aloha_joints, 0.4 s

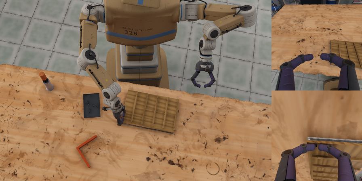R joints 102 7 -114 55 -60 23 -22, 546 -124 24, 11 22 -97, -97 25 -5, 6, tips 0 -12 130, 0 11 131. L joints 143 56 -113 138 -70 -16 -105, 458 298 232, 74 -6 -67, -9 -100 0, 17, tips 0 17 130, 0 -16 130. Torso joints 371. Base. Camera 1052 -116 1742, -37 4 -93, 5 100 2
[2.494, 0.969, -1.980, 2.401, -1.223, -0.272, -1.830, 0.13, 0.000, 0.017, 0.130, 0.000, -0.016, 0.130, 1.785, 0.125, -1.991, 0.955, -1.055, 0.397, -0.387, 0.05, 0.000, -0.012, 0.130, 0.000, 0.011, 0.131, 0.371, 0.000, 0.000, 0.000]

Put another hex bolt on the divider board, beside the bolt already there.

[2.494, 0.969, -1.980, 2.401, -1.223, -0.272, -1.830, 0.13, 0.000, 0.017, 0.130, 0.000, -0.016, 0.130, 1.822, 0.119, -1.985, 0.951, -1.084, 0.424, -0.387, 0.06, 0.000, -0.012, 0.130, 0.000, 0.012, 0.130, 0.371, 0.000, 0.000, 0.000]
